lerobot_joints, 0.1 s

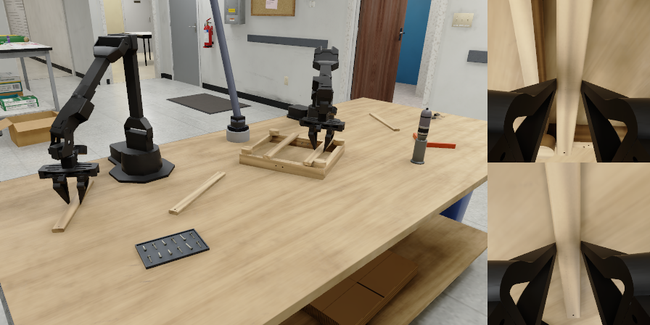R joints -68 0 134 0 46 146, 166 -726 15, 0 0 -100, -55 -84 0, 28. L joints 51 40 62 0 78 -16, 396 61 55, -1 0 -100, -92 -39 0, 28. Camera 1199 -961 512, -71 59 -37, 64 77 0
{"right_j1.pos": -67.6, "right_j2.pos": 0.5, "right_j3.pos": 133.7, "right_j4.pos": 0.2, "right_j5.pos": 45.8, "right_j6.pos": 145.5, "right_grip.pos": 43, "left_j1.pos": 50.6, "left_j2.pos": 39.6, "left_j3.pos": 62.5, "left_j4.pos": 0.2, "left_j5.pos": 78.3, "left_j6.pos": -16.4, "left_grip.pos": 43}

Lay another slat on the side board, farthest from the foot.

{"right_j1.pos": -67.6, "right_j2.pos": 0.5, "right_j3.pos": 133.8, "right_j4.pos": 0.2, "right_j5.pos": 45.8, "right_j6.pos": 145.5, "right_grip.pos": 28, "left_j1.pos": 50.6, "left_j2.pos": 39.8, "left_j3.pos": 62.5, "left_j4.pos": 0.2, "left_j5.pos": 78.1, "left_j6.pos": -16.3, "left_grip.pos": 28}
